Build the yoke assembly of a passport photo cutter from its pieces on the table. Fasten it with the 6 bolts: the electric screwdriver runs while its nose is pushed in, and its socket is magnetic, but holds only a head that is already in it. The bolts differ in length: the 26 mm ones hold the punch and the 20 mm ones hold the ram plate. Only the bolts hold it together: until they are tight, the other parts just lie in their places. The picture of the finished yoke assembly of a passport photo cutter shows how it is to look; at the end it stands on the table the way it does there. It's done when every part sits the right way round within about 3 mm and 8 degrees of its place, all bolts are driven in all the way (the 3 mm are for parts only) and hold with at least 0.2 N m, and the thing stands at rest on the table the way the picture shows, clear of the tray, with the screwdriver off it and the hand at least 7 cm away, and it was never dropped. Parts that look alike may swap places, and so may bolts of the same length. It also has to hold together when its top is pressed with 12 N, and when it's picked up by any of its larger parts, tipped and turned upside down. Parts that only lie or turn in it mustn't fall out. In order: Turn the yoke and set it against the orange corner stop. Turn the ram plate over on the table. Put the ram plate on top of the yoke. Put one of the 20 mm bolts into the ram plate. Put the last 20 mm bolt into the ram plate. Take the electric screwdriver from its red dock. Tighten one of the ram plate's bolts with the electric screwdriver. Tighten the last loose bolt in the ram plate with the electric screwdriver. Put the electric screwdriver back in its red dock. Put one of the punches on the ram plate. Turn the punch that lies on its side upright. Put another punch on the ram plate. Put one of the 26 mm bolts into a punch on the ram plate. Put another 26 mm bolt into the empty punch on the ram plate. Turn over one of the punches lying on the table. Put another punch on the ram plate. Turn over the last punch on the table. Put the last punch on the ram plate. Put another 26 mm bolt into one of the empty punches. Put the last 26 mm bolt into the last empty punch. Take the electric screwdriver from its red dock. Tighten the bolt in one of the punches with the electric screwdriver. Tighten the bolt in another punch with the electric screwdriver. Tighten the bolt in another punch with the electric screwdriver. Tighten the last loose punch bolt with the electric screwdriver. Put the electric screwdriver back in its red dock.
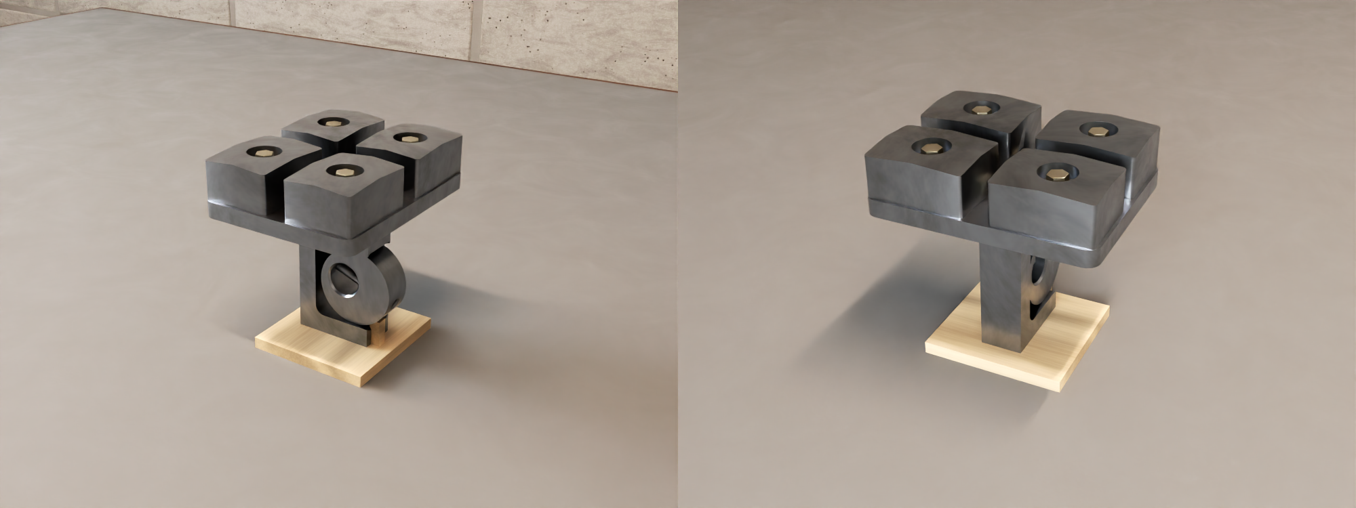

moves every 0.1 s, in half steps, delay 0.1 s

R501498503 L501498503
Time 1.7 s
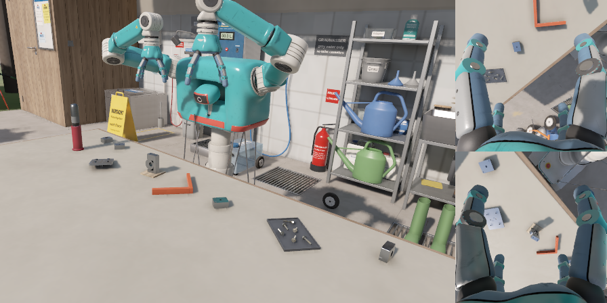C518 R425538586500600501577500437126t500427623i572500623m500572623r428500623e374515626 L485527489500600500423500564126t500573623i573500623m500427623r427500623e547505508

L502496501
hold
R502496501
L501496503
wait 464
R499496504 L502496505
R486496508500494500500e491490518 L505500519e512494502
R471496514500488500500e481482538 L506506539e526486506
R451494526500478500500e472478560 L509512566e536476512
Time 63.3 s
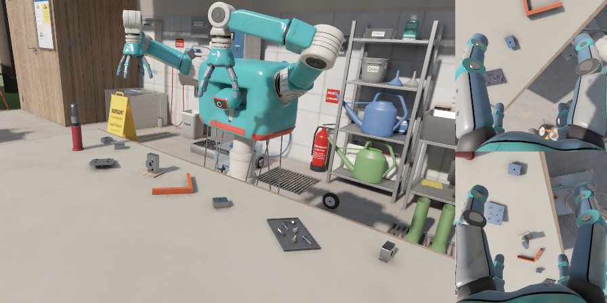C518 R404536595500600500597500477126t500427623i572500623m500572623r428500623e396505664 L495536496500600500433500574126t500573623i573500623m500427623r427500623e562500476

hold
hold
hold
hold
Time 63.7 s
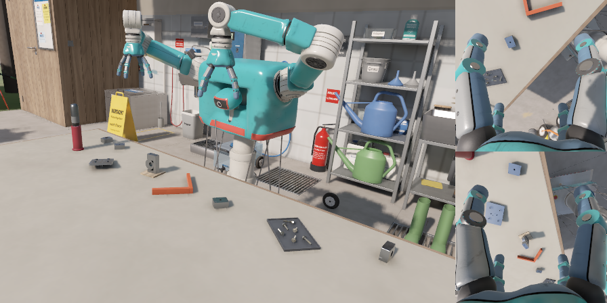C518 R404536595500600500597500477126t500427623i572500623m500572623r428500623e396505664 L495536496500600500433500574126t500573623i573500623m500427623r427500623e562500476

hold
hold
hold
hold
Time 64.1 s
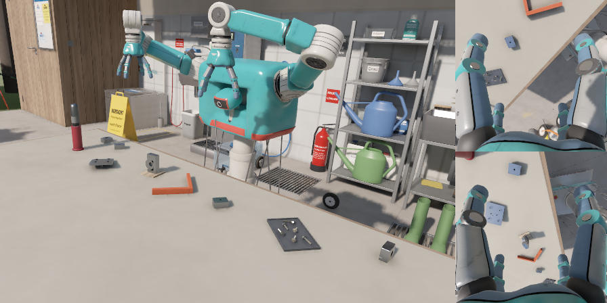C518 R404536595500600500597500477126t500427623i572500623m500572623r428500623e396505664 L495536496500600500433500574126t500573623i573500623m500427623r427500623e562500476

hold
hold
hold
hold
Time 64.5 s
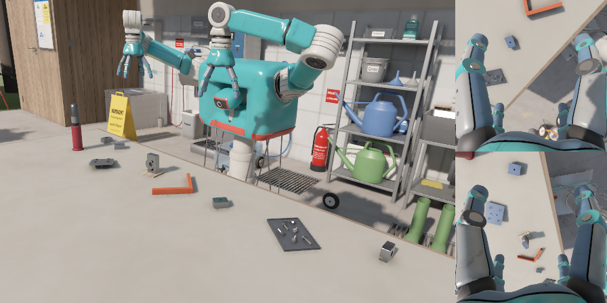C518 R404536595500600500597500477126t500427623i572500623m500572623r428500623e396505664 L495536496500600500433500574126t500573623i573500623m500427623r427500623e562500476

hold
hold
hold
hold
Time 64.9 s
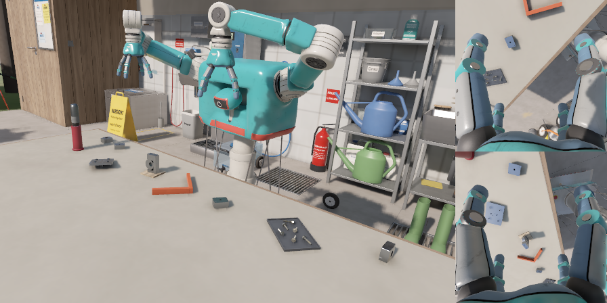C518 R404536595500600500597500477126t500427623i572500623m500572623r428500623e396505664 L495536496500600500433500574126t500573623i573500623m500427623r427500623e562500476

hold
hold
hold
hold
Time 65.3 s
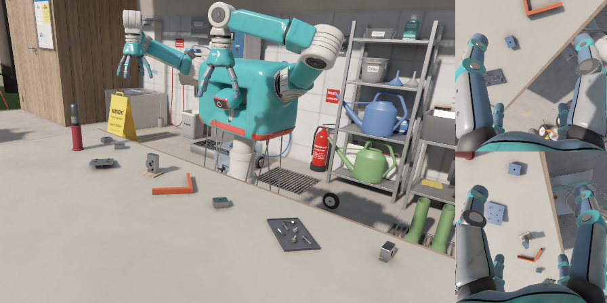C518 R404536595500600500597500477126t500427623i572500623m500572623r428500623e396505664 L495536496500600500433500574126t500573623i573500623m500427623r427500623e562500476

hold
hold
hold
hold
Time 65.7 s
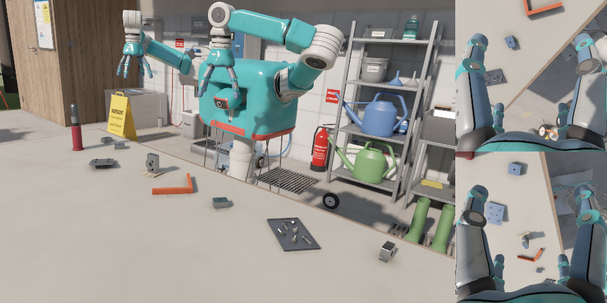C518 R404536595500600500597500477126t500427623i572500623m500572623r428500623e396505664 L495536496500600500433500574126t500573623i573500623m500427623r427500623e562500476

hold
hold
hold
hold
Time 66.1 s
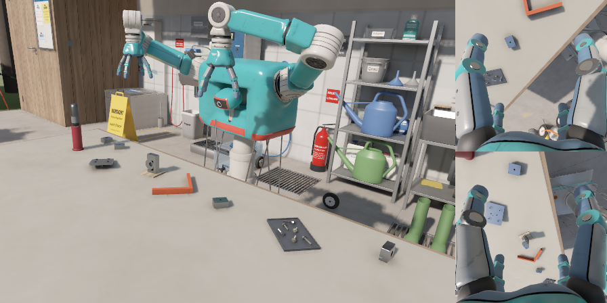C518 R404536595500600500597500477126t500427623i572500623m500572623r428500623e396505664 L495536496500600500433500574126t500573623i573500623m500427623r427500623e562500476

hold
Rt500502500i499500500m500499500r501500500
Rt500510500i490500500m500490500r510500500
R502494501t500512500i488500500m500488500r512500500
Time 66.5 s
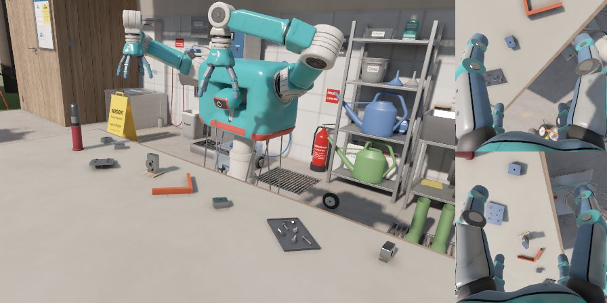C518 R404536595500600500597500477126t500429623i572500623m500572623r428500623e396505664 L495536496500600500433500574126t500573623i573500623m500427623r427500623e562500476

R502490501t500511500i489500500m500489500r511500500
R502488501t500508499i490500499m500490499r510500499
R502488501t500506500i489500500m500489500r511500500
R501486503t500505500i489500500m500489500r511500500
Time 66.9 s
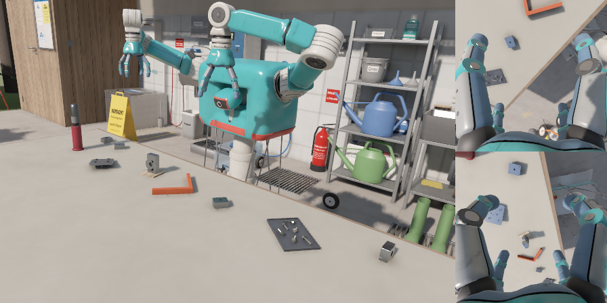C518 R404535595500600500597500477101t500442623i557500623m500557623r443500623e396505663 L495536496500600500433500574126t500573623i573500623m500427623r427500623e562500476

R502486501t500505500i488500500m500488500r512500500
R503490497t500506500i489500500m500489500r511500500e503490497
R510504480500502500500t500507500i489500500m500489500r511500500e503484486
R520520460500506500500t500508500i490500500m500490500r510500500
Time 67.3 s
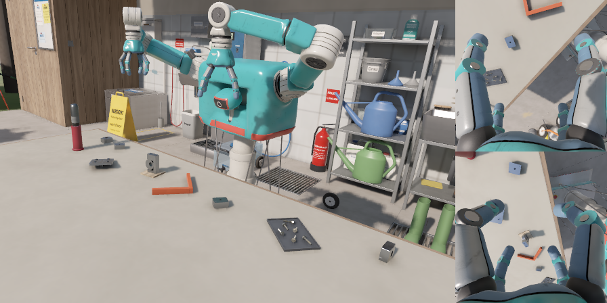C518 R405533595500600500597500477082t500449623i544500623m500544623r456500623e396503663 L495536496500600500433500574126t500573623i573500623m500427623r427500623e562500476

R529538442500508500500t500509500i495500500m500495500r505500500
R533554431500510500500t500509500i496500500m500496500r504500500
R536558428500510500500t500501500i496500499m500496499r504500499
R536558428500510500500t500511498i480500495m500480495r520500495e497516430
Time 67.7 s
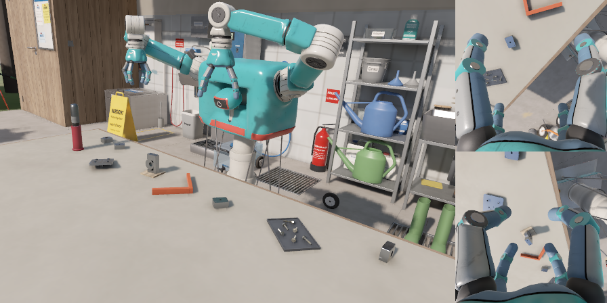C518 R411543582500600501596500471064t500459623i537500623m500537623r463500623e395504652 L495536496500600500433500574126t500573623i573500623m500427623r427500623e562499476

R534558429497510501500t500522493i467500486m500467486r533500486
R534558429497510501500t500528490i465500482m500465482r535500482
R536556428500508500500t500497502i514500504m500514504r486500504
R537556426500508500500
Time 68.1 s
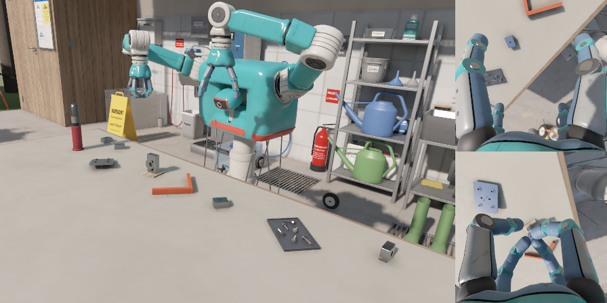C518 R418557566500600501593500464012t500481616i507500611m500507612r493500611e395508636 L495536496500600500433500574126t500573623i573500623m500427623r427500623e562500476

R537556426498510499500
R536554430498510499500
R533556431499510502500t500498500
R534558429499510502500m500502500
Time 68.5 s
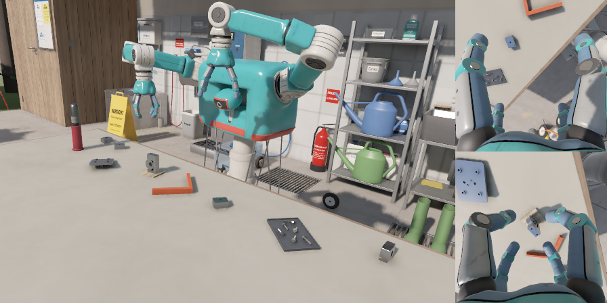C518 R426569550501600501591500458056t500465623i534500623m500534623r466500623e399515619 L495536496500600500433500574126t500573623i573500623m500427623r427500623e562500476

R536558428498508499500
R538556429498508499500
R536556435499508502500
R531556441499508502500
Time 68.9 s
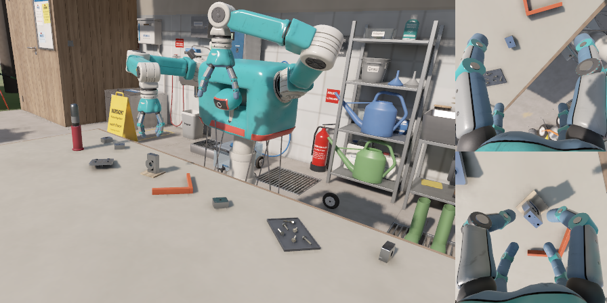C518 R434583535501600501588500452057t500465623i535500623m500536623r465500623e407523603 L495536496500600500433500574126t500573623i573500623m500427623r427500623e562500476

R521548463498506499500
R509536487
R503522499
hold
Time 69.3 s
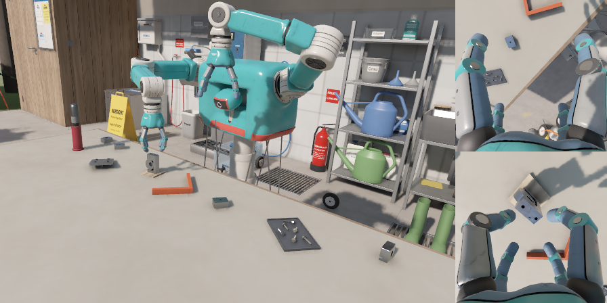C518 R438593528501600501586500449058t500465623i536500623m500536623r464500623e413530595 L495536496500600500433500574126t500573623i573500623m500427623r427500623e562500476

hold
hold
hold
hold
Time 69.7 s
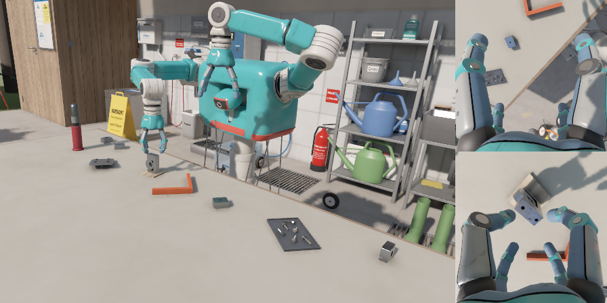C518 R438594528501600500586500449058t500465623i536500623m500536623r464500623e413531595 L495536496500600500433500574126t500573623i573500623m500427623r427500623e562500476

hold
hold
hold
hold
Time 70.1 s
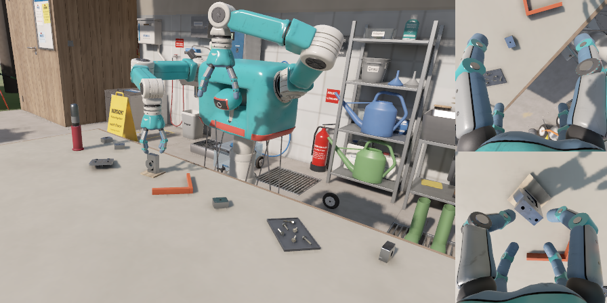C518 R438594528501600500586500449058t500465623i536500623m500536623r464500623e413531595 L495536496500600500433500574126t500573623i573500623m500427623r427500623e562500476

R499500504
R495508513
R492518521
R494526521
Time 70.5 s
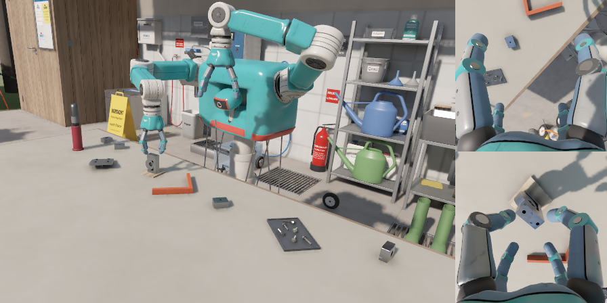C518 R437595529500600500586500449058t500465623i536500623m500536623r464500623e412532596 L495536496500600500433500574126t500573623i573500623m500427623r427500623e562500476

R496528516
R499526508
R501518503
R502508501
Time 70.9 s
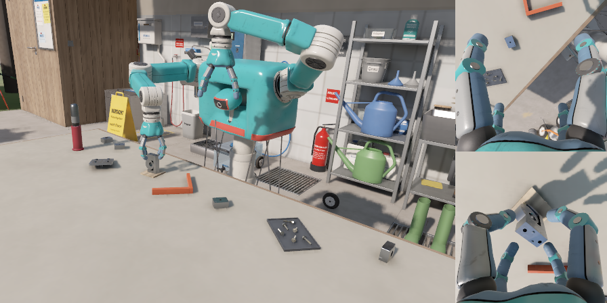C518 R436602532501600500586500449058t500465623i536500623m500536623r464500623e410535599 L495536496500600500433500574126t500573623i573500623m500427623r427500623e562500476

hold
hold
Rt500503500i497500500m500497500r503500500
R502498501t500505500i495500500m500495500r505500500
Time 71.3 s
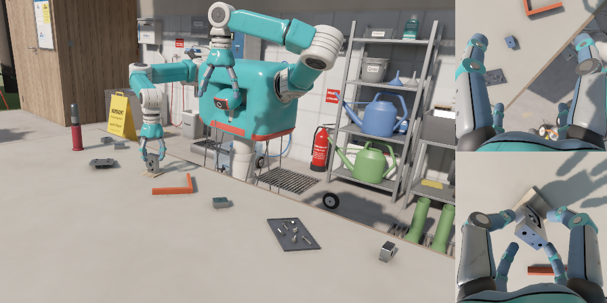C518 R436603532501600500586500449058t500465623i535500623m500536623r465500623e410536598 L495536496500600500433500574126t500573623i573500623m500427623r427500623e562500476

Rt500505500i495500500m500495500r505500500
Rt500505500i495500500m500495500r505500500
Rt500505500i494500500m500495500r505500500
Rt500505500i494500500m500495500r506500500
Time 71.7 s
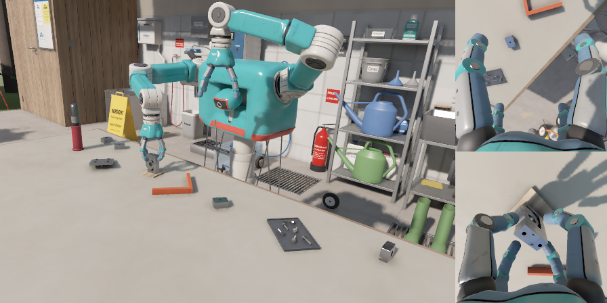C518 R436603532501600500586500449046t500471623i530500623m500530623r470500623e410536598 L495536496500600500433500574126t500573623i573500623m500427623r427500623e562500476

Rt500505500i494500500m500495500r506500500
Rt500505500i494500500m500495500r506500500
Rt500501500i494500500m500499500r506500500
Ri494500500r506500500
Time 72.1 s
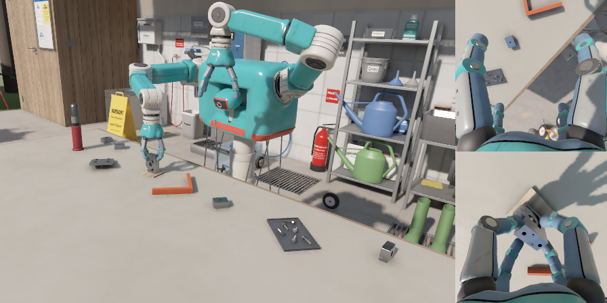C518 R436603532501600500586500449038t500475624i523500623m500527624r476500623e410536598 L495536496500600500433500574126t500573623i573500623m500427623r427500623e562500476

Rt500499500i494500500r506500500
Ri494500500r506500500
Ri494500500r506500500
Ri494500500r506500500
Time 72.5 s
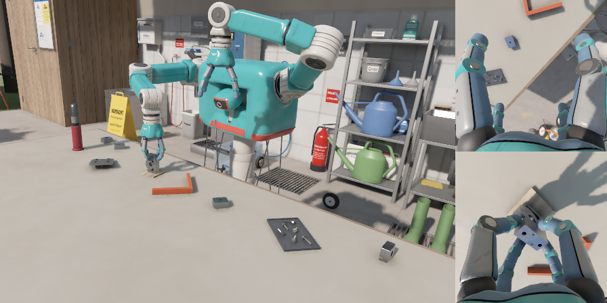C518 R436603532501600500586500449039t500474624i517500624m500527624r483500624e410536598 L495536496500600500433500574126t500573623i573500623m500427623r427500623e562500476

Ri494500499r506500499
Rt500505498i494500497m500494498r506500497
Rt500514494i482500489m500481492r518500489
Rt500521490i472500481m500471485r528500481
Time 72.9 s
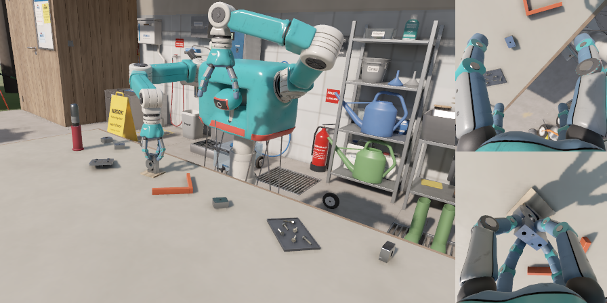C518 R436603532501600500586500449038t500475623i515500624m500526623r485500624e410536598 L495536496500600500433500574126t500573623i573500623m500427623r427500623e562500476

Rt500523489i469500477m500468482r531500477
Rt500522489
R500496500
Rr530500478
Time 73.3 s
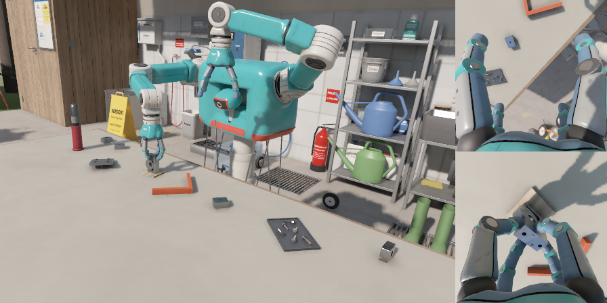C518 R436603532501600500586500449034t500477623i513500623m500525623r486500623e410537598 L495536496500600500433500574126t500573623i573500623m500427623r427500623e562500476

Rt500518490m500469482r530500477
Rt500516491i469500477r531500477
hold
R504490501500488500500i469501477
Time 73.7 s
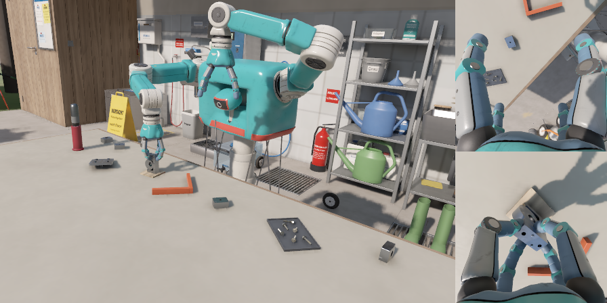C518 R436603532501600500586500449030t500481621i513500623m500524623r486500623e410537598 L495536496500600500433500574126t500573623i573500623m500427623r427500623e562500476

R507482498500472500500i469501477r530501478
R508482495499446502500i469501477r530501478e505486493
R509486493499420502500i469501477r530501478
R509490493500404500500t500516492i469501477r531501477
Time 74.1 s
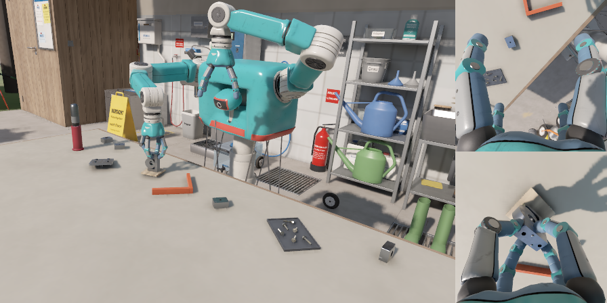C518 R437602531500600500597500476030t500481621i513500623m500524623r486500623e411535598 L495536496500600500433500574126t500573623i573500623m500427623r427500623e562500476

R509492493500400500500i469501477r531501477
R508496495500400500500i469502477r530502478e509498493
R511496494500400500500i469502477r530502478
R512496492500400500500i469502476m500469481r531502477
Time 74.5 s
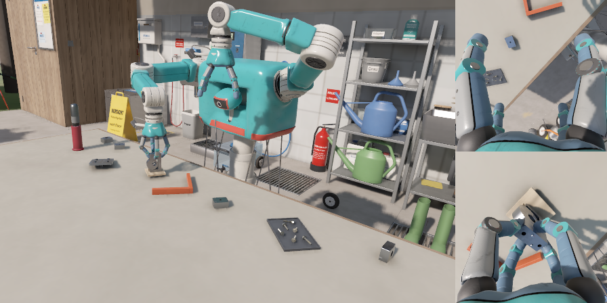C518 R438601529501600500588499548029t500481622i513500623m500524623r486500623e413535596 L495535496500600500433500574126t500573623i573500623m500427623r427500623e562499476

R511498494500402500500i469502476r531502477
R507498494498422499500i469502476r531502477
R505504498500452500500i469502477m500469482r530502478
R503506499499478502500i469503477r530503478
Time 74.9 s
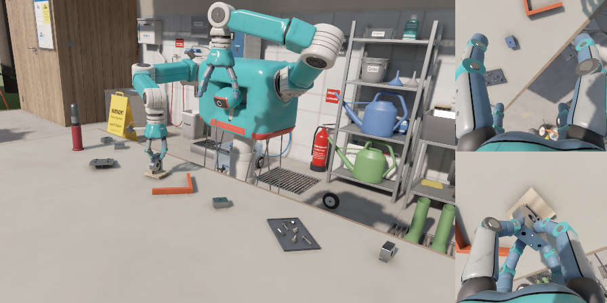C518 R440602527501600500543499590029t500481622i513500623m500524622r486500623e414536595 L495536496500600500433500574126t500573623i573500623m500427623r427500623e562499476

R502506501i469503477r530503478
R501502503i469503477r531503477
Rt500515492i470503477r531503477e498496499
Ri470503477r530503477
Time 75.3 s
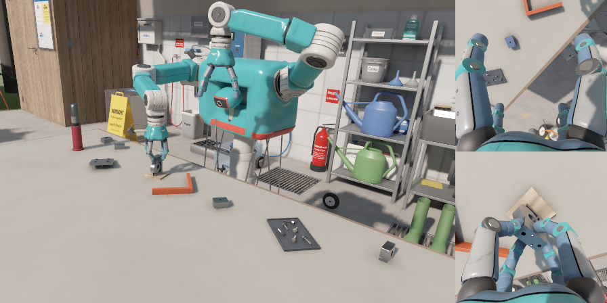C518 R440603527500600499537500593029t500481622i513500623m500524622r486500623e415537594 L495536496500600500433500574126t500573623i573500623m500427623r427500623e562499476

Ri470503477r530503478
Ri470503478r530503478
R499502504t500512494i476502484m500475487r524502484
Rt500504498i491501496m500491497r509501496
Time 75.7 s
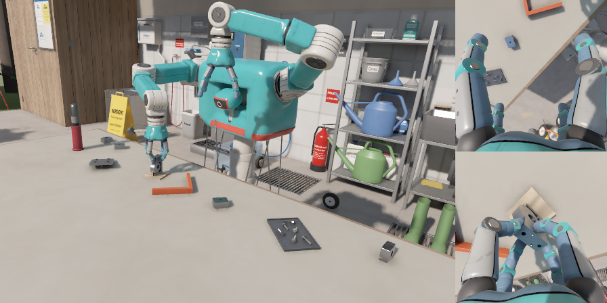C518 R440603527500600499537500593029t500481622i513500623m500524622r486500623e415536594 L495536496500600500433500574126t500573623i573500623m500427623r427500623e562500476

Rt500499500i501500500m500501500r499500500
Rt500498500i502500500m500502500r498500500
Rt500496500i503500500m500503500r497500500
Rt500495501i504500500m500503500r496500500
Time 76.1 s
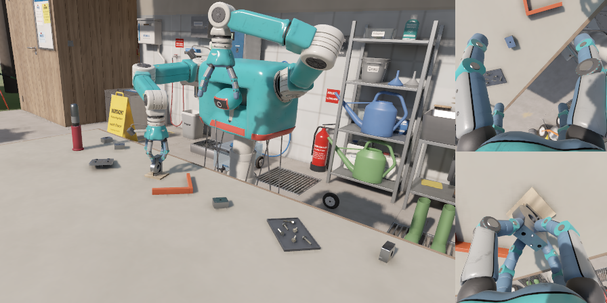C518 R440603527500600499537500593033t500480621i516500623m500526623r484500623e415536594 L495536496500600500433500574126t500573623i573500623m500427623r427500623e562500476

Rt500484501i519500499m500512500r481500499
Rt500480502i519500500r481500500
R502498501t500477501m500507500
Rt500492501m500501500
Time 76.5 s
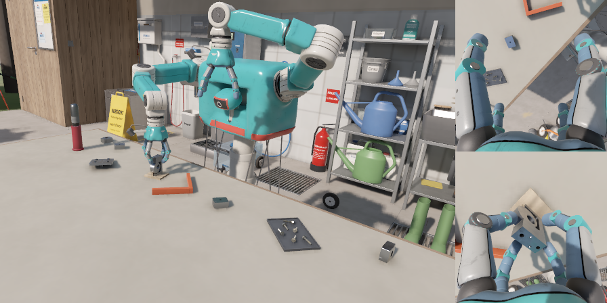C518 R440604528500600500538500593058t500464623i531500623m500536623r469500623e415537594 L495536496500600500433500574126t500573623i573500623m500427623r427500623e562500476

R502492501t500503500m500499500r497500500
R506478502
R509460504t500505500
R509452504
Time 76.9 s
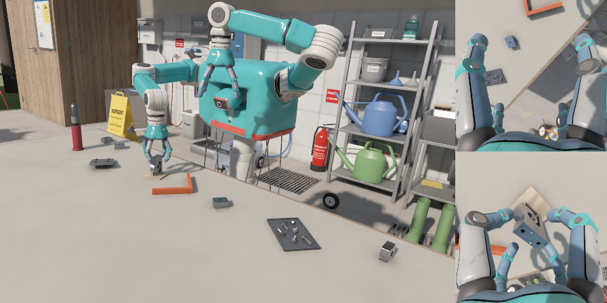C518 R441601528501600500537500593060t500463623i535500623m500536623r464500623e415536594 L495536496500600500433500574126t500573623i573500623m500427623r427500623e562500476

R509456505
R507474505
R503488503
hold
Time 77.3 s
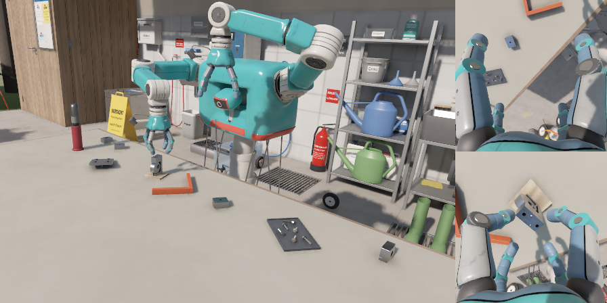C518 R442595528500600500538500593058t500464623i536500623m500536623r464500623e414532595 L495536496500600500433500574126t500573623i573500623m500427623r427500623e562500476

hold
hold
hold
hold
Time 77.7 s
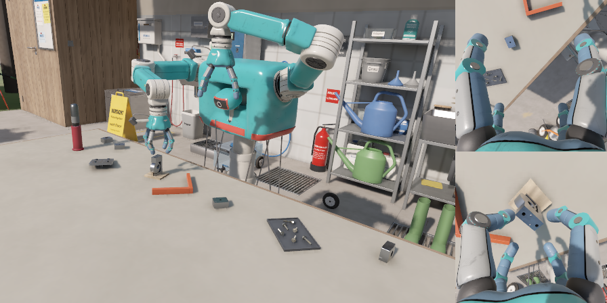C518 R442594528500600500538500593058t500464623i536500623m500536623r464500623e414532595 L495536496500600500433500574126t500573623i573500623m500427623r427500623e562500476

hold
hold
hold
hold
hold
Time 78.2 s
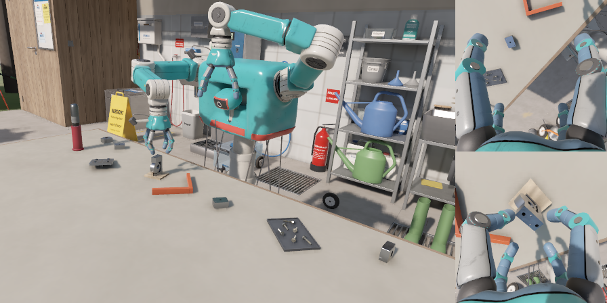C518 R442594528501600500538500593058t500464623i536500623m500536623r464500623e414532595 L495536496500600500433500574126t500573623i573500623m500427623r427500623e562500476

hold
hold
hold
hold
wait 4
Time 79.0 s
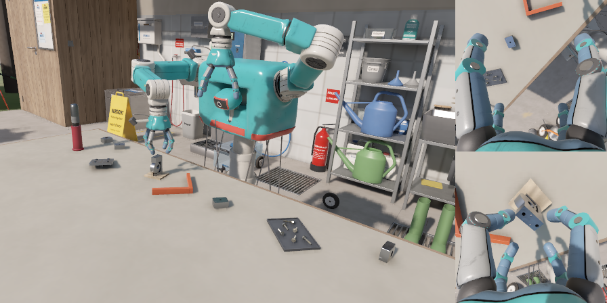C518 R442595528501600500538500593058t500464623i536500623m500536623r464500623e414532595 L495536496500600500433500574126t500573623i573500623m500427623r427500623e562500476

hold
hold
hold
hold
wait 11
